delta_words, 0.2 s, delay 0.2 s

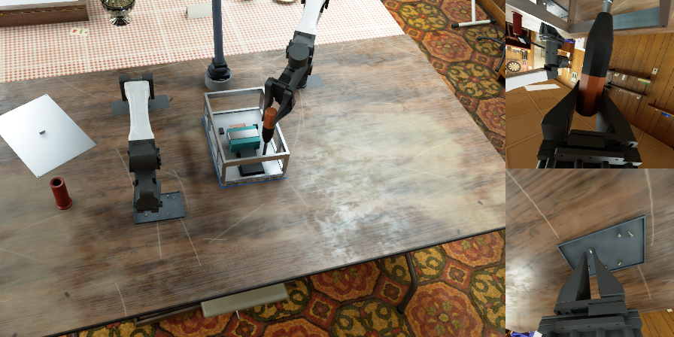R -194 1280 896, 0 100 0, 100 0 9, 12. L 148 1090 1063, -47 33 -82, 87 0 -50, 34. Camera 2071, 7 78 63, 100 -9 0

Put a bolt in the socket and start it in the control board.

R left 1 down 9 near 1 tipaway 0 L left 2 down 4 away 1 tipaway 0 close 10
